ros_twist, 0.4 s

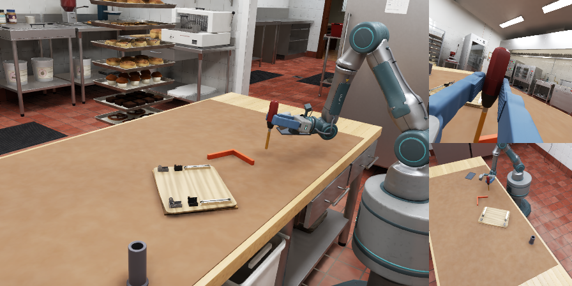R 529 142 188, 62 76 20, 78 -63 -3, 30. Base. Camera -102 1409 609, 53 -77 -36, -81 -59 7

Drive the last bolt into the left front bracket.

twist: {linear: {x: -0.004, y: -0.233, z: 0.000}, angular: {x: -0.01, y: 0.00, z: -0.52}}
gripper: {position: 0.000}
cmd_vel: {linear: {x: 0.000, y: 0.000}, angular: {z: 0.000}}
